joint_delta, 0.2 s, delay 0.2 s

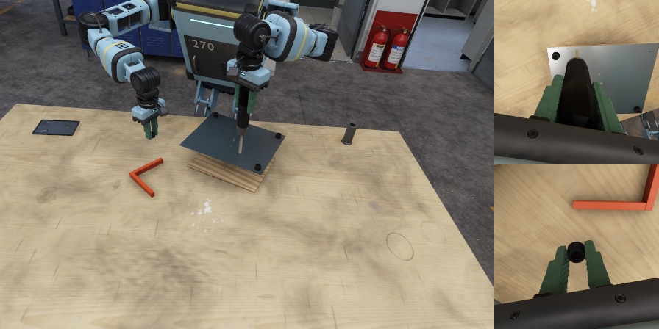R joints 112 23 -100 87 -92 79 -10, 530 -91 112, 0 0 -100, 97 -26 0, 21. L joints 127 33 -84 72 96 -106 14, 590 246 343, -1 0 -100, -42 -91 0, 33. Torso joints 427. Base. Camera 1400 411 837, -75 -13 -65, -25 96 10

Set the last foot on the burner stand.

R511370527404520532530479 L501500500500501498500467
